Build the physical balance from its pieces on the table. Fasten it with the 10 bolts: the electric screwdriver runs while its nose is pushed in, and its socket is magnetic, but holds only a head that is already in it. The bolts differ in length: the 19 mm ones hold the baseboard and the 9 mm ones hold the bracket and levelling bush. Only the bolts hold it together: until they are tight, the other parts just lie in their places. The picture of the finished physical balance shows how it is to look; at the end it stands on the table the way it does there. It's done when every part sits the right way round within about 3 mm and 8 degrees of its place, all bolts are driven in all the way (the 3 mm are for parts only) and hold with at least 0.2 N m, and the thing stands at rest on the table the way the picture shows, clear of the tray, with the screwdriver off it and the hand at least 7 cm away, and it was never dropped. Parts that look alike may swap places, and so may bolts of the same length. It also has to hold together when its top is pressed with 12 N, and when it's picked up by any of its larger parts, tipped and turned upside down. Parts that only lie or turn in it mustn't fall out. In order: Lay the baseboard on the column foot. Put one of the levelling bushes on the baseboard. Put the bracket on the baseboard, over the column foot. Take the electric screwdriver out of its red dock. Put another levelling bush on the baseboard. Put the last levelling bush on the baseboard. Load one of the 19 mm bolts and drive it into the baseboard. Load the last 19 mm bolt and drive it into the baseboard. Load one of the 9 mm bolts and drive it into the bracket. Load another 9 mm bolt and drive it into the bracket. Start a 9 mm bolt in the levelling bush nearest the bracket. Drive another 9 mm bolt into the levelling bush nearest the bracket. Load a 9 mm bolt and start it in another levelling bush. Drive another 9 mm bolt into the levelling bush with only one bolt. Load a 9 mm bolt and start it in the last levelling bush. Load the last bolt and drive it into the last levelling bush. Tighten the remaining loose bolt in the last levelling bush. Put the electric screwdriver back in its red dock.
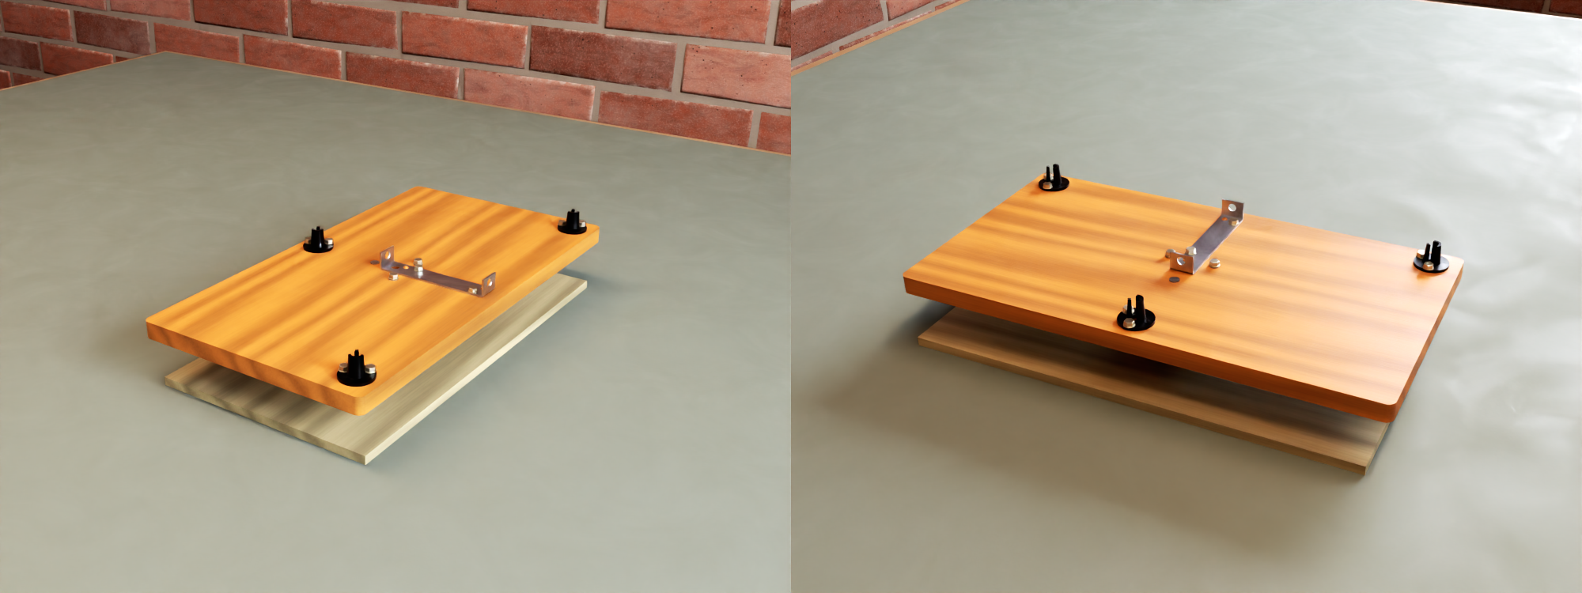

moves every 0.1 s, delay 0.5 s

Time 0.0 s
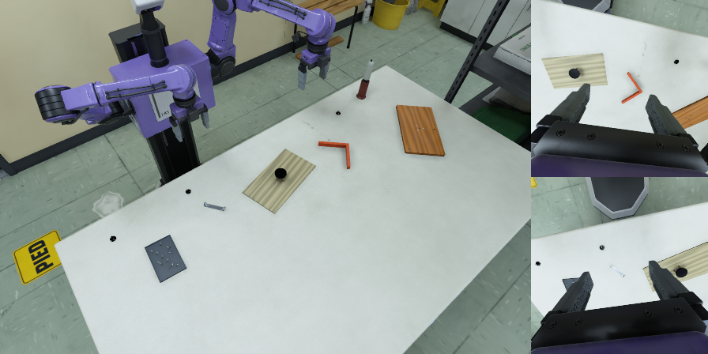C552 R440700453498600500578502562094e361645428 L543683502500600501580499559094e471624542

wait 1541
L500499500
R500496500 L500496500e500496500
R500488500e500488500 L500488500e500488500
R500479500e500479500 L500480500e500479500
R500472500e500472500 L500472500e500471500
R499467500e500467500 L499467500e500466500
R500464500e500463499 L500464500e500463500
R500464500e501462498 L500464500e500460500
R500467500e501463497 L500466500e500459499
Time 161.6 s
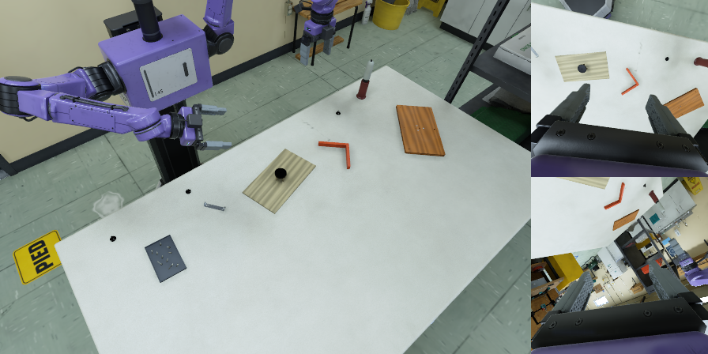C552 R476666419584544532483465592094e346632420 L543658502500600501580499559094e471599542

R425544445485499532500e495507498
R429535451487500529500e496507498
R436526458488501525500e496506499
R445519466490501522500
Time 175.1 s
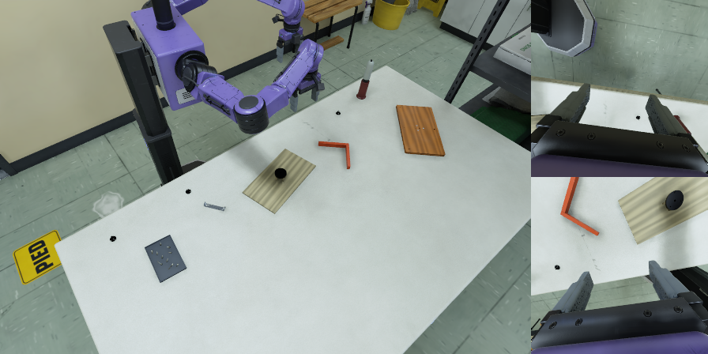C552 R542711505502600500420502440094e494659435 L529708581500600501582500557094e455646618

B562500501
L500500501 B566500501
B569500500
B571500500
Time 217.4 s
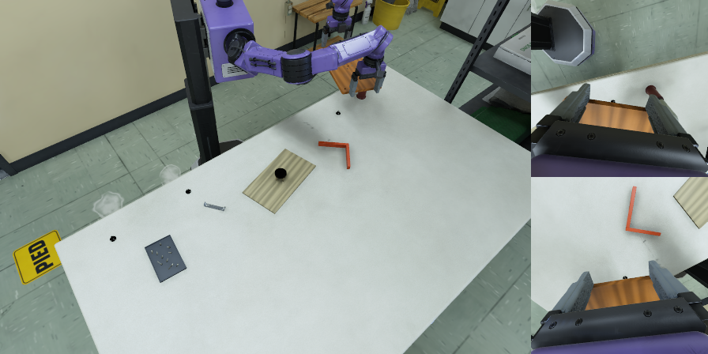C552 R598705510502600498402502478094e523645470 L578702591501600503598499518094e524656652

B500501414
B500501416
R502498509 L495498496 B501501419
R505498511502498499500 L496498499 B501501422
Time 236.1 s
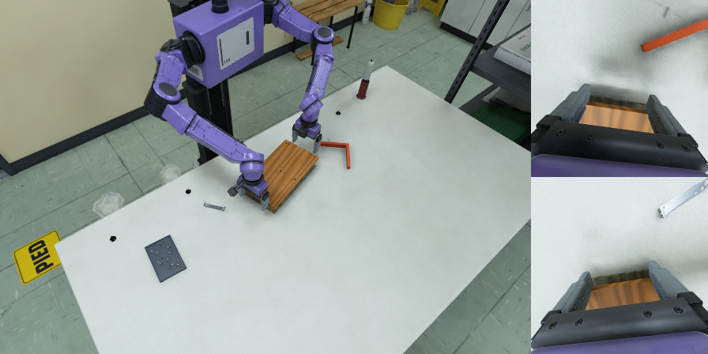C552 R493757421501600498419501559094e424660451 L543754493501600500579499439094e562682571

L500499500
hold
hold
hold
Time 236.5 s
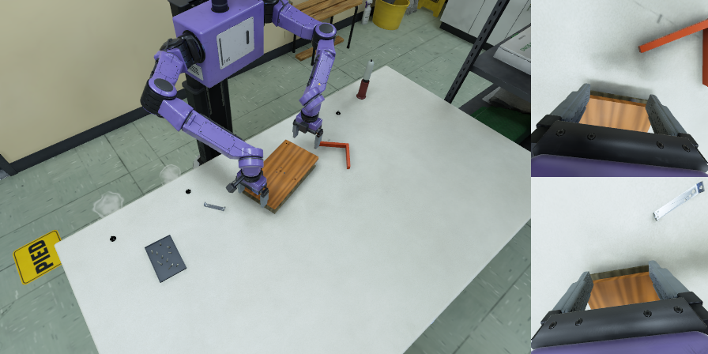C552 R492750420501600498419502559094e422657451 L543747493501600500579499439094e563678573

hold
hold
hold
hold
hold
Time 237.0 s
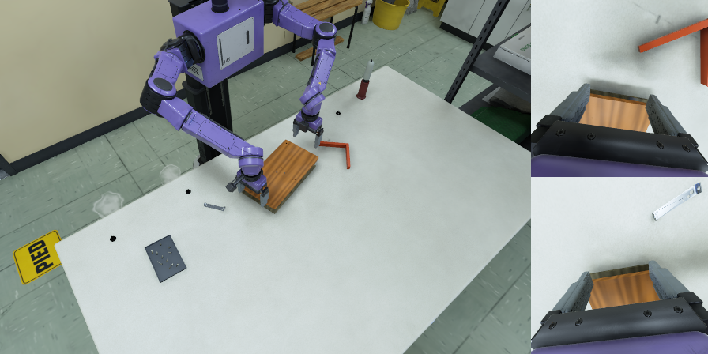C552 R492750420501600498419501559094e421657451 L543747493501600500579499439094e563678572

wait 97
R500499500500502500500 L501499501500499500500
R499496500500508500500 L504493505500496500500
R496492500500517500500 L508489512500491500460
R489490501500528500500e487494501 L516488523500482500460e515491523
R483490501500536500500 L523492534500474500460
R481494501500542500500 L530495541500471500472
R482497500500545500500 L532498545500471500500e520492545
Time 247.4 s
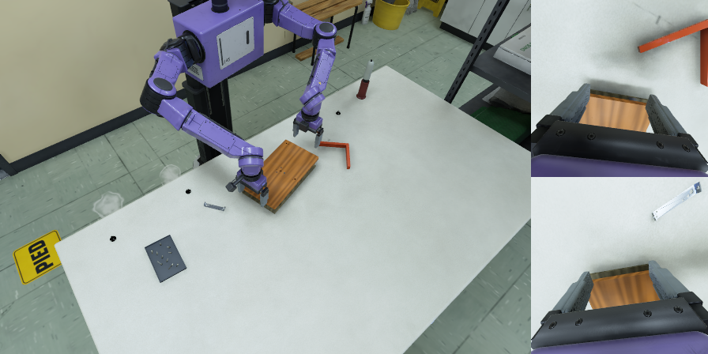C552 R492749420501600498420501560094e422657451 L543746493501600500579499439094e563678573

R483499500500546500500 L533500546501472501500
R482499501500546500500 L533501548501472501500e514496548
R480499501500546500500e485494504 L534500547501472500500
R478499501500545500500 L534499547501472500500
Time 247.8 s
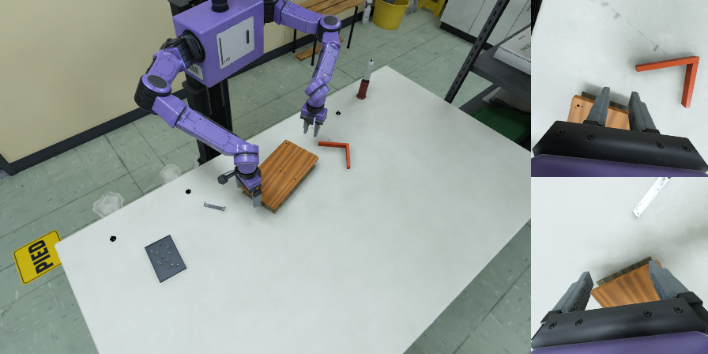C552 R488746420500600498447502585094e418654452 L549743501502600500592499460026e568674580

R477500500501545500500 L534499547501472500500
R478500500501546500500e484495505 L533499547500472500500
R477501500501546501500 L534500547500472500500
R477500501500546501500 L535502547501471500500
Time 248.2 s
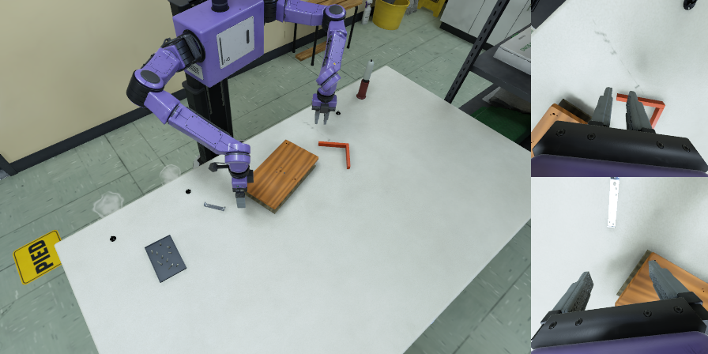C552 R480746419499600498509502600094e411650453 L563742519501600500600499499026e576671601

R478500501500546501500e485494505 L535505546501469501500e495500540
R480501501500546500500 L531513543501470501500
R482503501500546500500 L524524535500479500500
R483504500500545500500e494493505 L516532524
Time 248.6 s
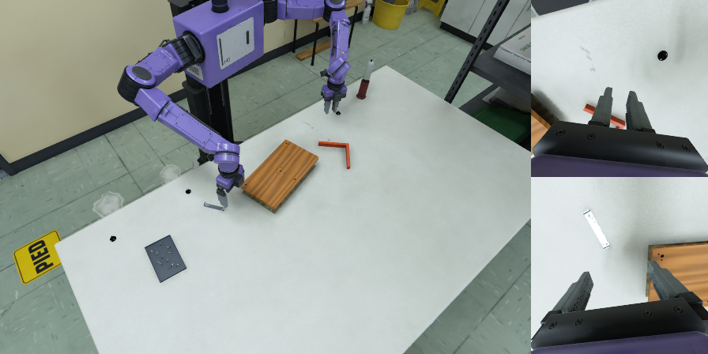C552 R472746419499600499557501582094e407649455 L573742533501600500596499529026e577669614

R484506500500545501500 L509531512
R484510500500541500500e498496503 L504524505
R482521500500529500500 L500513501500500500500
R481530500500516500500
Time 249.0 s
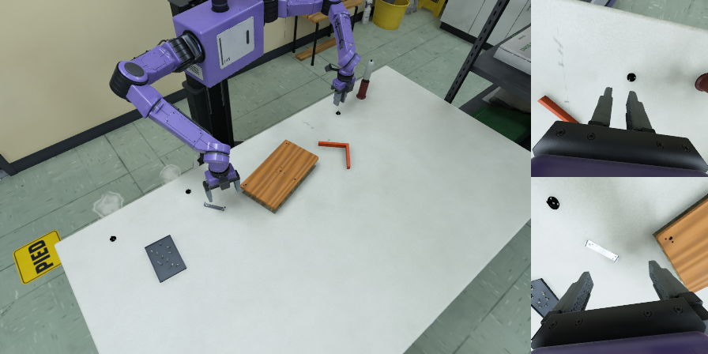C552 R463746420498600500593501538094e401647457 L586745548500600501578499562026e575669629

R486531500
R494524500e503512495
R500514500 L501500500
L501500500
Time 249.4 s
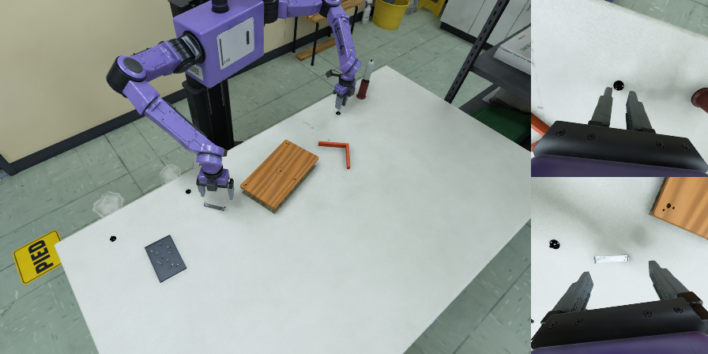C552 R456750421499600501598501480094e399644458 L589756553500600501575499566026e575673632

hold
hold
hold
hold
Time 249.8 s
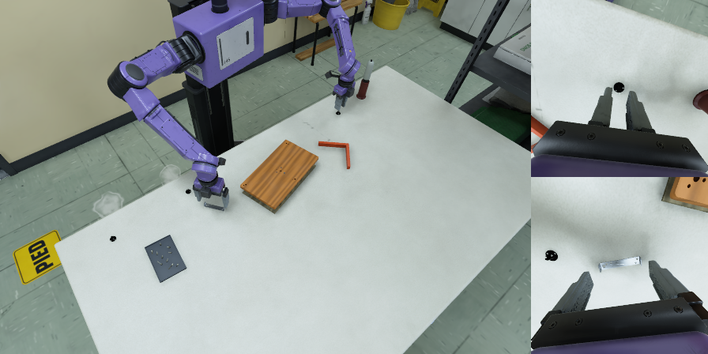C552 R453760421498600501597502475094e400648457 L589756553500600501575499566026e575673632

hold
hold
hold
hold
hold
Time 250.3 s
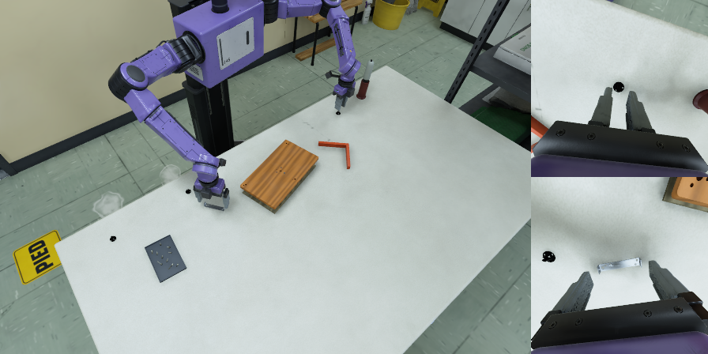C552 R453760421498600501597502476094e400648457 L589756553500600501575499566026e575673632

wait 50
R500502500 L500502500500499500500
R500508501 L500508500500498500500
R500513501 L499513500500498500500
R500516501 L499516500500498500500
R500515501 L499516499
R500514500 L500514500
R500510500 L500510500
R500506500 L500506500
hold
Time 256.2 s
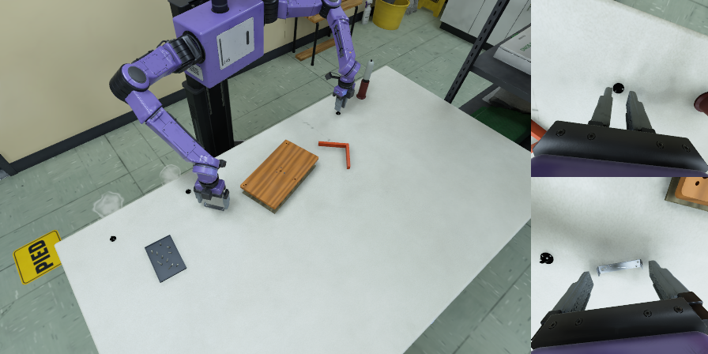C552 R453762421498600501597502476094e402649456 L589758553500600501574499567026e575674632

R500500500
hold
hold
hold
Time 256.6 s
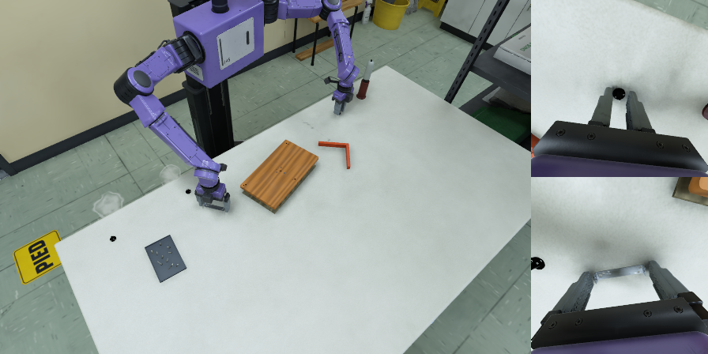C552 R453768421498600501597502476094e404651455 L589764553500600501573499568026e575675630

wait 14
R500500500500500500495 L500500500500500500495
hold
L500500500500500500495
R500500500500500500495
L500500501500500500495
R500500500500500500495
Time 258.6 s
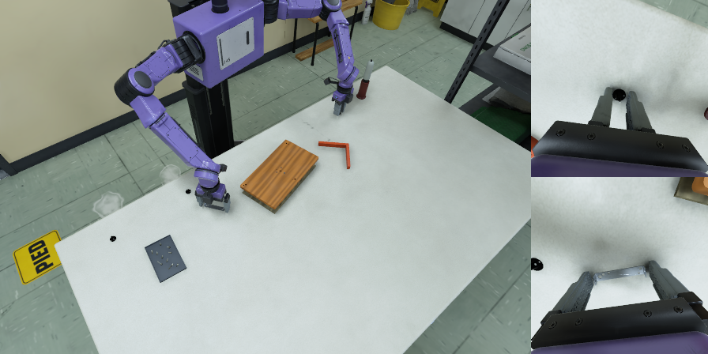C552 R453768421498600501597502476094e404651455 L589764553500600501573499568026e575675630

L500500500500500500497
R500499500500500500495 L500500500
L500500500500500500497
hold
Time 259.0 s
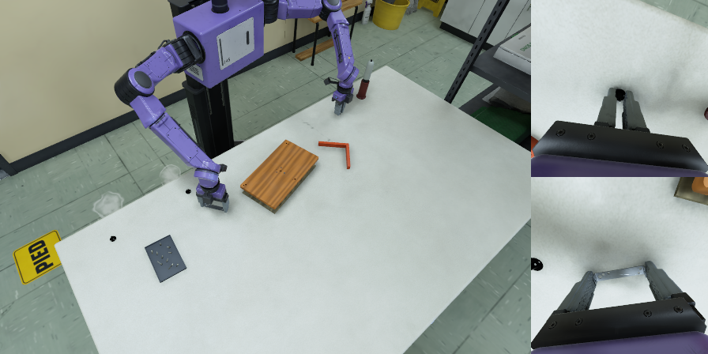C552 R453768421498600501597502476084e404651455 L589764553500600501573499568016e575676630

hold
hold
hold
hold
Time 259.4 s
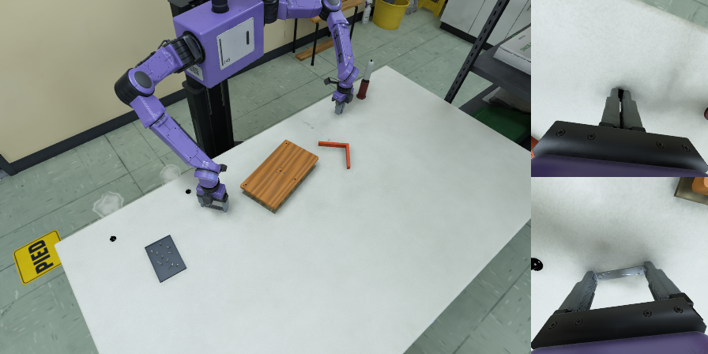C552 R453768421498600501597502476082e404651455 L589764553500600501573499568008e575675630

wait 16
R500497500 L500496500500501500500
R499491500 L500488500500504500500
R499481500e488494504 L499476499500509500500
R499469501 L497462497500515500500e499491508
R500462501e483486509 L492455492500521500500
R500459502 L480457483500526500500e501491496
R501462500e491482509 L470465473500527500500
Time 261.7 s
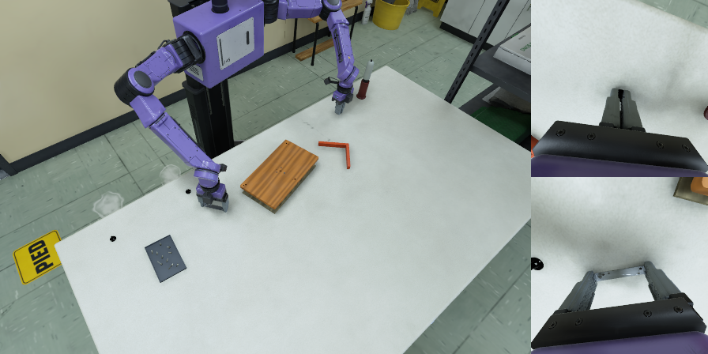C552 R453767421498600501597502476081e404651455 L589763553500600501574499567008e575675630

R500471499 L461481464501526500500
R500481499 L458492460501524500500
L456497458500523500500
L456499459500522500500
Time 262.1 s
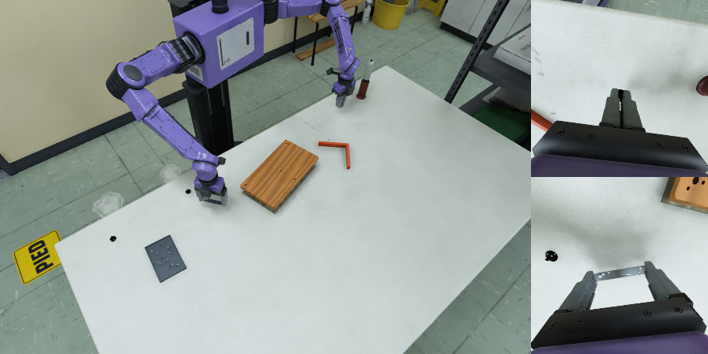C552 R453754421499600501597501476081e397646458 L586748551501600501588499547008e575671632

L455500458500522500500
L455500458500522500500e497503452
Re499501500 L455500459500522500500
L455500460499522501500
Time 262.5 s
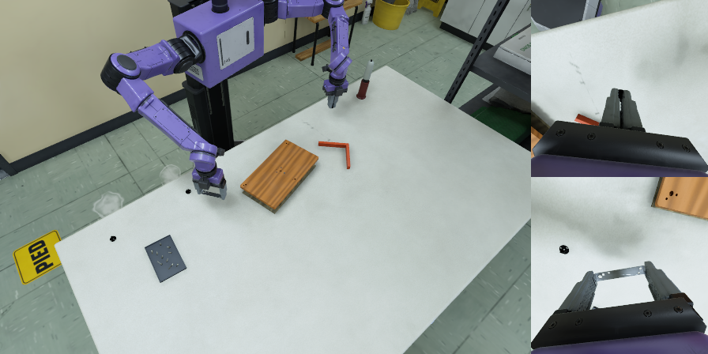C552 R453746421498600501597502476081e395643461 L571743538501600501598499517008e577670620

L454500460499522501500
L455499459499522500500e485503452
L455500460499522500500
L457500461499521500500e479508455
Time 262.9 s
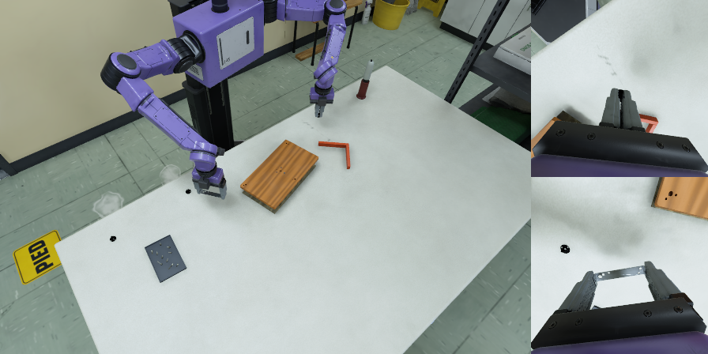C552 R453746421498600501597502476081e396642460 L554743523502600501599499490008e576671602

R500499500 L459500462500520500500
L464500465500518500500
L473500473499514500500e480507472
L483499482499510500500
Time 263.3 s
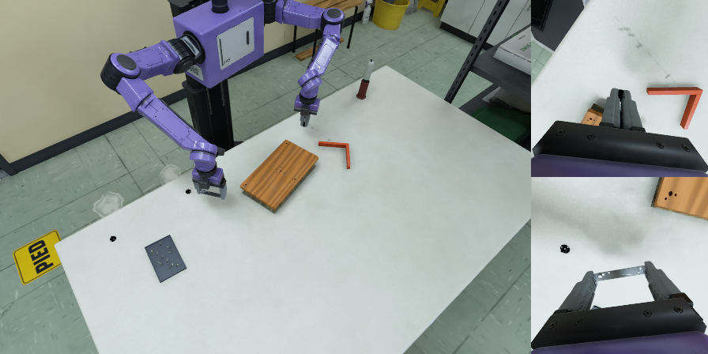C552 R453746421498600501597502476081e395643461 L540743511501600501594499466008e572672589

L492500491
hold
hold
hold
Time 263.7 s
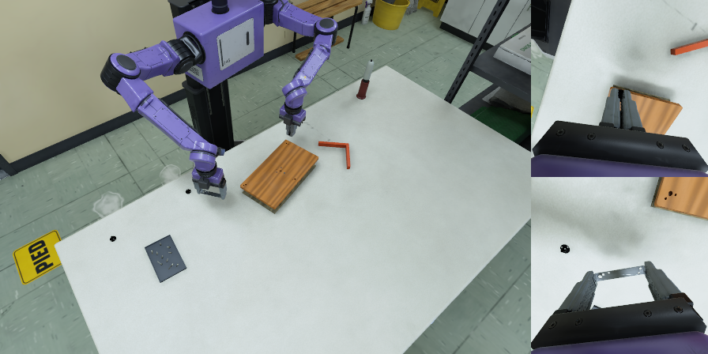C552 R453746421498600501597502476081e395643461 L526743498502600501583499444008e564673573

hold
hold
hold
hold
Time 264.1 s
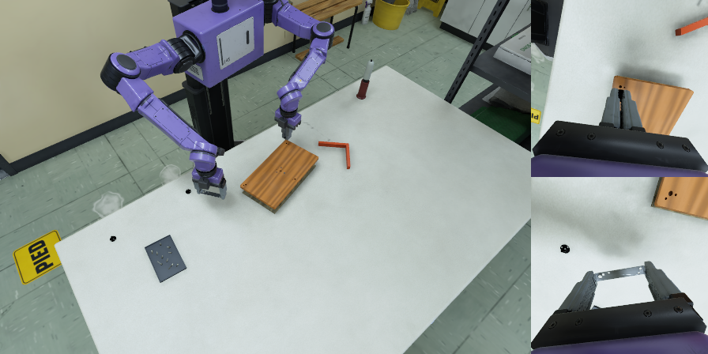C552 R453746421498600501597502476081e395643460 L522743495502600500579499438008e560675568

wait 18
L500506500
L500513500
L500518501
L500518501
L500515501
L500510501
Le500507502
